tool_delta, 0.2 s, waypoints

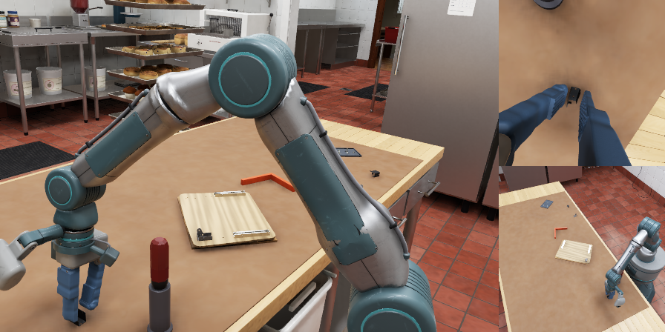R -292 577 683, -6 99 -11, -52 -13 -85, 25. Base. Camera 609, 2 36 93, 100 -7 0

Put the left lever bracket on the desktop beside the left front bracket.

R500499506500500500500 B500500500
